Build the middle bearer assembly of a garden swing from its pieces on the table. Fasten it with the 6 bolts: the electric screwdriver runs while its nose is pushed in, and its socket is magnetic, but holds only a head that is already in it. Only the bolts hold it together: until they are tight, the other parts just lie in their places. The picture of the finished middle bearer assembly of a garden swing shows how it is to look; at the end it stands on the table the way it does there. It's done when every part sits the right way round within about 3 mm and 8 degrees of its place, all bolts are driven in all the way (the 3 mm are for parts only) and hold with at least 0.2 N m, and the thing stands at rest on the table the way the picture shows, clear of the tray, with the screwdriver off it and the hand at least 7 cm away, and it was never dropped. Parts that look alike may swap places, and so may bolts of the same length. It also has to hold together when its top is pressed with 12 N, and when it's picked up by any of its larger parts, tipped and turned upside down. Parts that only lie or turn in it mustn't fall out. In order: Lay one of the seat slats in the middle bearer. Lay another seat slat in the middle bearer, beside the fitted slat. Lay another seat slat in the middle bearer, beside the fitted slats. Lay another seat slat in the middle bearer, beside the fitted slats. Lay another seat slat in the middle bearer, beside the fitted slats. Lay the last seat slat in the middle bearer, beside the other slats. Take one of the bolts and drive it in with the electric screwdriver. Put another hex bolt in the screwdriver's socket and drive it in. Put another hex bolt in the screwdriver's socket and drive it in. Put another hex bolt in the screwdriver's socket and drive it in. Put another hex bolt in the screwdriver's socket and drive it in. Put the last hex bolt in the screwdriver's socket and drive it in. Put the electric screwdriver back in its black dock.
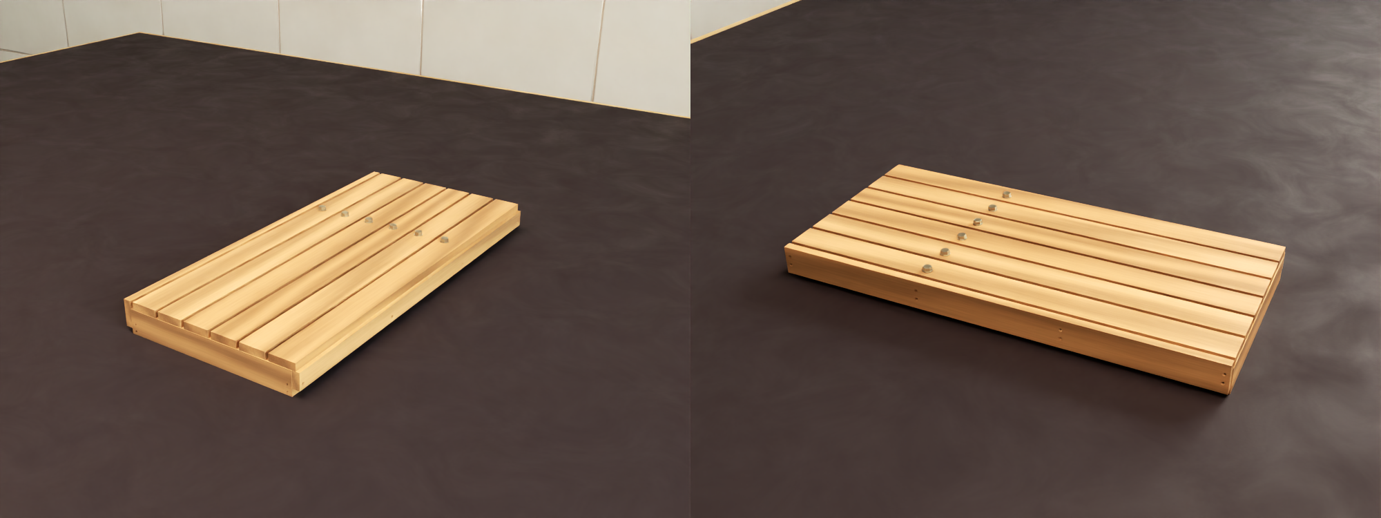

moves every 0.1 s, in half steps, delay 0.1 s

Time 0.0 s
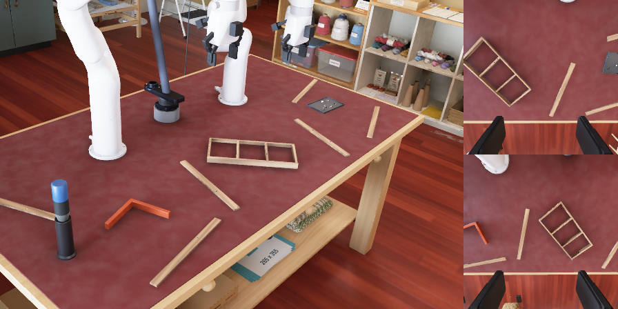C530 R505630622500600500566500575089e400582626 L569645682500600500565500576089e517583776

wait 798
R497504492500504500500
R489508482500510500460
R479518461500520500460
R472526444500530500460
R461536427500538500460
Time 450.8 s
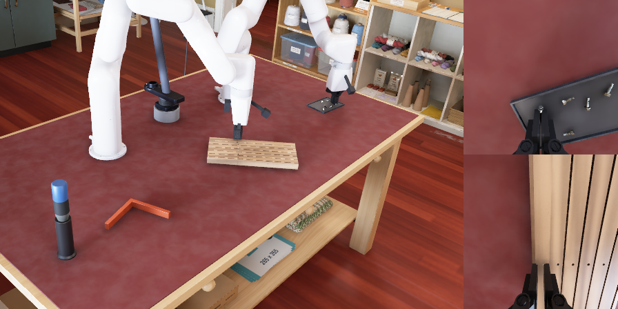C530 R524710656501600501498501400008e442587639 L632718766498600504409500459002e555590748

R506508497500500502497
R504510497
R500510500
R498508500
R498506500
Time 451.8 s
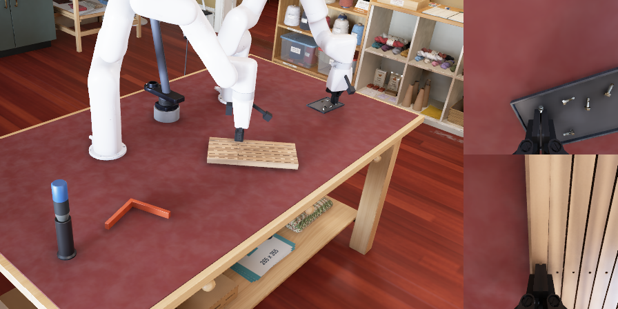C530 R525713656500600501498501400000e444588639 L632718766498600504409500459002e555590748

hold
hold
hold
R500500500500500500503
R500496500
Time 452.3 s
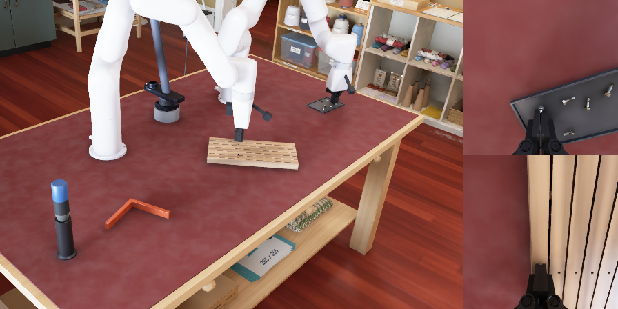C530 R525713656500600501498501400000e444588639 L632718766498600504409500459002e555590748

R500490500
R500486502
R500486502
R500490502
hold
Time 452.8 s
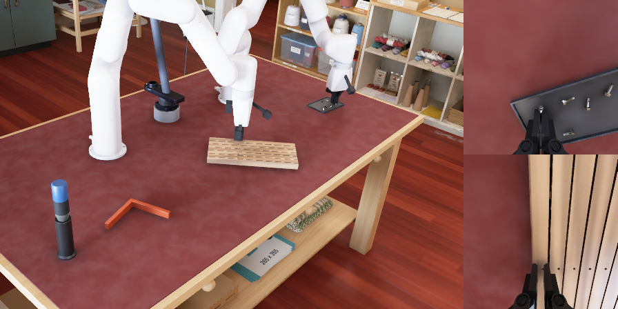C530 R525711657500600501498501400008e443587639 L632718766498600504409500459002e555590748

hold
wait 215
R500498500 L498500500
R500486498 L498488500
R497472494500502500540 L498472498
R490454479500508498540 L497446484495504497500
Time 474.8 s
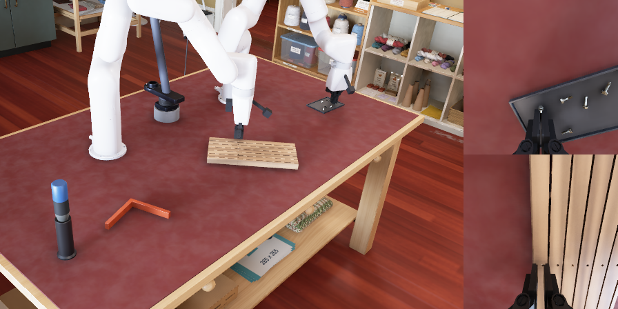C530 R525709657500600501498501400008e442587639 L631717766498600505409500459002e554590748

R479446459500516500540 L492432463491512497500
R470448432500526500540 L489434433485522494500
R461462411500532502500 L485446409479530493500
R453472402500536502500 L478454396473534494500
R451472401500538500500 L474452393471536495500
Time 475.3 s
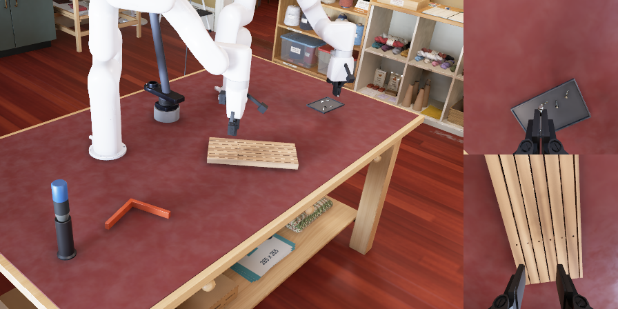C530 R518697642500600501479501402047e429583635 L629702751503600493403501475002e541584754

R449470403500538500500 L468458394469536497500
R450470405500536502500 L464462395469536499500
R449468401500538502500 L458464397469538499500
R450472405500536502500 L454464406470538501500
R447474399498538500500 L444462406468538505500
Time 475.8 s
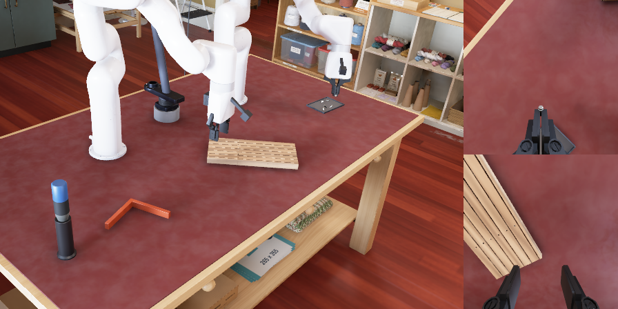C530 R505690617500600501448501415055e413581632 L620692725498594467400501507002e531582758

R447476401498536500500 L439456405469538507500
R445476404500536502500e463504498 L436452407469538509500
R445472404500538502500 L430452412469538511500
R444472410500538500500 L428456421472536513500
R444474408498536500500 L424460424472536515500
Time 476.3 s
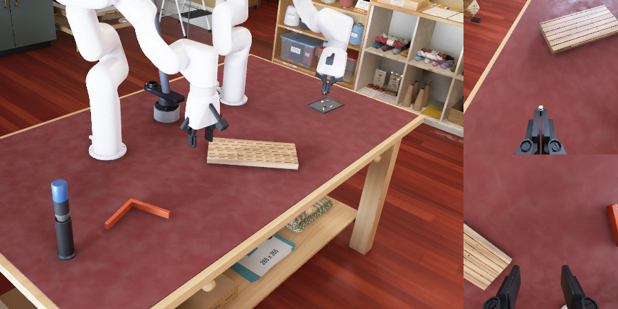C530 R492683592501600501423501436055e402582632 L604681701478582447408501539002e527581760

R440474409498536502500 L420458424472536517500
R438472411500536502500 L419456428474536516500
R436472411500538500500 L420460436479534518500
R434474408500538500500 L426464444481530517500
R432476412500536502500 L445474463486522514500
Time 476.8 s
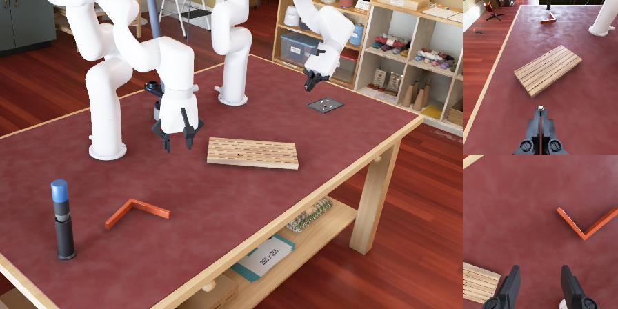C530 R477677571501600501408501462055e398582634 L586671684454567442422501563002e527581759

R430474408498538502500 L463480476491516510500
R429472415498538500500 L484490489
R428472419500538500500 L495498495498502502500
R425474417500538500500 L500502500
R427478417500536502500 L500502502
